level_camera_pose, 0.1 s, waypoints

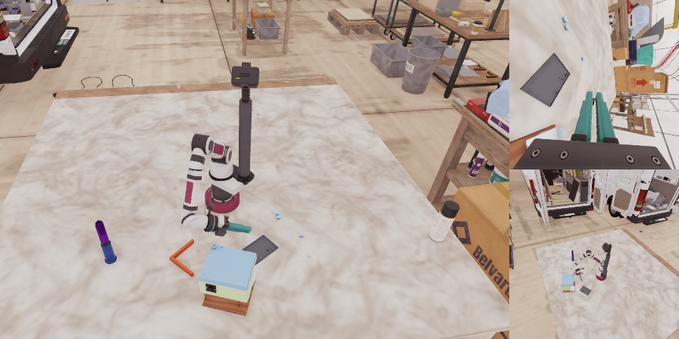R 8 1118 1011, 89 41 19, 44 -88 -17, 6. Camera 1292, 2 63 78, 100 -3 0
R502779503589541519544412483006

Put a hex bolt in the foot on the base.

R497773497597526497521416449000
